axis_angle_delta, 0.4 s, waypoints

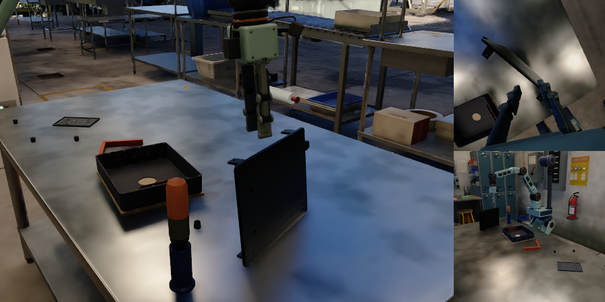R 592 -24 266, 4 -10 -99, -28 -96 8, 44. Base. Camera 83 -619 532, 55 75 -38, 81 -59 -1

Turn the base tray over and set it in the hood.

position: 3.0 0.0 -0.6; rotation: -0.06 0.11 0.99 26.0
base: 0.0 0.0 0.0
